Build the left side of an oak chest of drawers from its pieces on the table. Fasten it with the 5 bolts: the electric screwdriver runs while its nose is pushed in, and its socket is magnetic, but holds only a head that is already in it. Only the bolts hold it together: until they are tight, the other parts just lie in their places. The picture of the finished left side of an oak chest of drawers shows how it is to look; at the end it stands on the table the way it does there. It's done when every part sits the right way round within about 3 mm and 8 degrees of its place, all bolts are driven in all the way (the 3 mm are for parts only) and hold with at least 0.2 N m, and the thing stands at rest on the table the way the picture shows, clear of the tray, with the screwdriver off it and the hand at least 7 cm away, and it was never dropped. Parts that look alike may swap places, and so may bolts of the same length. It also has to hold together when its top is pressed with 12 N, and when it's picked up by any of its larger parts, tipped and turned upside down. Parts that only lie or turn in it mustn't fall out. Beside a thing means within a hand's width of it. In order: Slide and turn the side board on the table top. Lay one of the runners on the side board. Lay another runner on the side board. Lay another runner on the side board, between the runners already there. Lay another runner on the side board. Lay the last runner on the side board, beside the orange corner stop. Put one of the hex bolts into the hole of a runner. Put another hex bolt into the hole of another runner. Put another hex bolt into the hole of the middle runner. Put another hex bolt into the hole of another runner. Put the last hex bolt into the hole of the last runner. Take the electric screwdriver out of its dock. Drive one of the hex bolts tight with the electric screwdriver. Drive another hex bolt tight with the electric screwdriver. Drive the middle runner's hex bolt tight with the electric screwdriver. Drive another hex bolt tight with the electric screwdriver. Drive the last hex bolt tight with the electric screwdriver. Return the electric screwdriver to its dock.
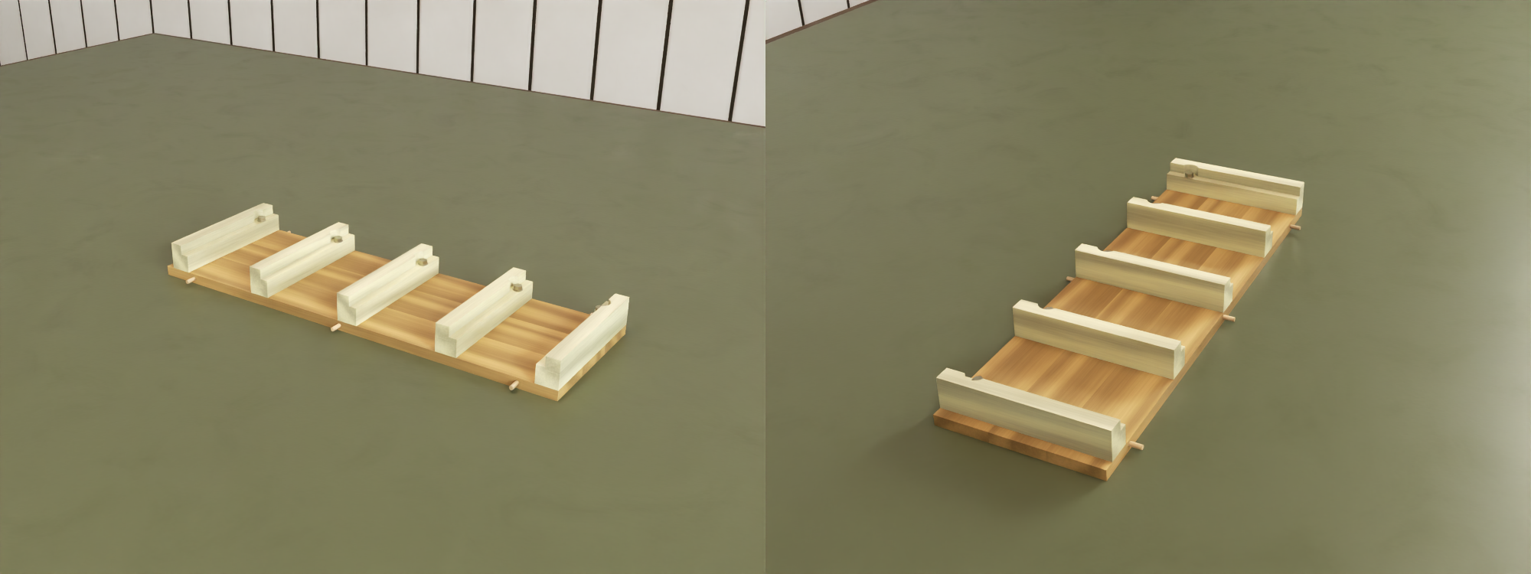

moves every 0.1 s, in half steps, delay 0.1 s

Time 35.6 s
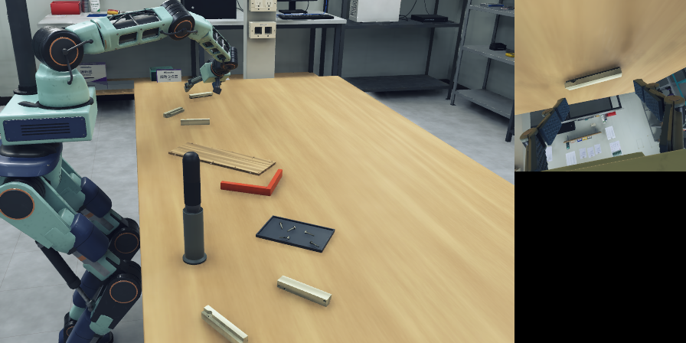C523 R441625766454556569416498446114e437545648

hold
hold
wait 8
R502506502
R502516504
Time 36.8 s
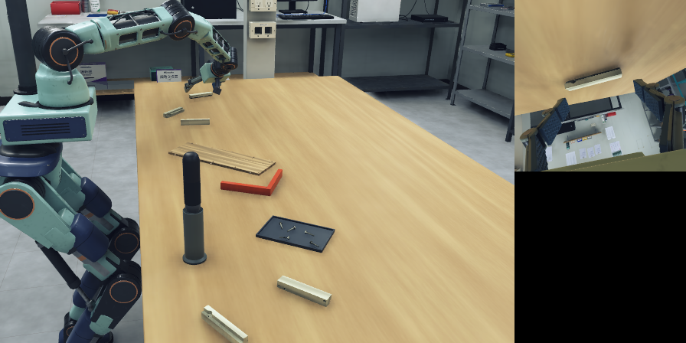C523 R441625766454556569416498446114e437545648

R502524506
R505528508
R504524506
R500518502
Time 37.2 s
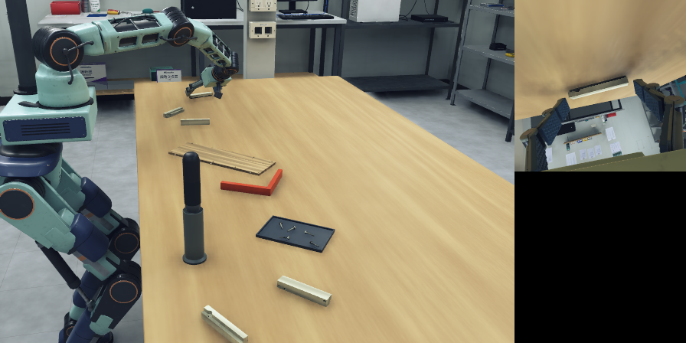C523 R441630768454556569416498445114e436550650

R500508500
hold
hold
R500500500500500500478
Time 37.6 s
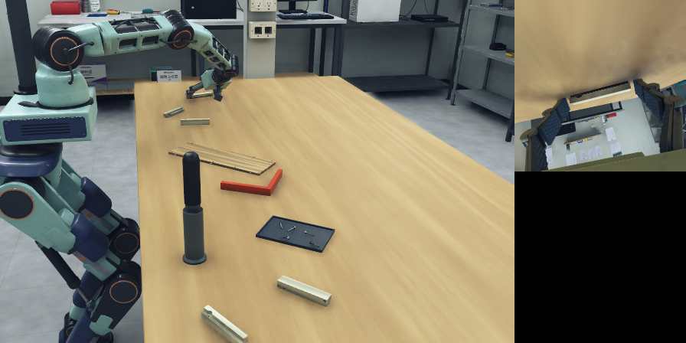C523 R441632768454556569416498446114e436553650

hold
hold
hold
hold
